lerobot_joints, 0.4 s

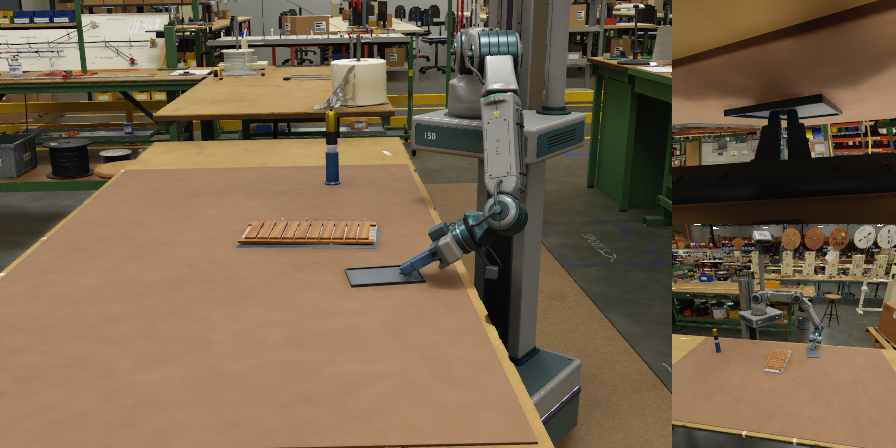R joints -36 81 1 68 -64 68 -33, 617 179 18, 35 -76 -54, 91 42 0, 6. Torso joints 611. Base. Camera 1824 1027 547, -73 -62 -28, -65 76 -2
{"j1.pos": -35.6, "j2.pos": 81.4, "j3.pos": 0.9, "j4.pos": 68.0, "j5.pos": -64.0, "j6.pos": 68.2, "j7.pos": -32.6, "grip.pos": 6, "t1.pos": 610.6, "forward.pos": 0.0, "left.pos": 0.0, "turn_left.pos": 0.0}

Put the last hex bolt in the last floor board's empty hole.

{"j1.pos": -35.2, "j2.pos": 78.7, "j3.pos": 1.0, "j4.pos": 70.4, "j5.pos": -63.6, "j6.pos": 67.8, "j7.pos": -32.6, "grip.pos": 0, "t1.pos": 610.6, "forward.pos": 0.0, "left.pos": 0.0, "turn_left.pos": 0.0}
